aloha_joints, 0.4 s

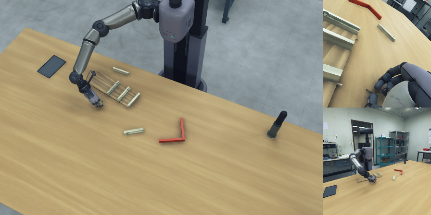R joints 86 39 67 49 -31 -63 -64, 575 -194 1, -25 15 -96, 52 86 0, 4, tips 14 27 91, 15 52 92, 5 36 62, -9 34 55. Torso joints 678. Base. Camera 1309 577 1552, -47 -25 -85, -46 89 -1
[1.509, 0.687, 1.161, 0.858, -0.545, -1.103, -1.117, 0.05, 0.014, 0.027, 0.091, 0.015, 0.052, 0.092, 0.005, 0.036, 0.062, -0.009, 0.034, 0.055, 0.678, 0.000, 0.000, 0.000]

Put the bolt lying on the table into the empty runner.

[1.498, 0.683, 1.162, 0.848, -0.542, -1.100, -1.126, 0.05, 0.014, 0.027, 0.091, 0.015, 0.052, 0.092, 0.005, 0.036, 0.062, -0.009, 0.034, 0.055, 0.678, 0.000, 0.000, 0.000]
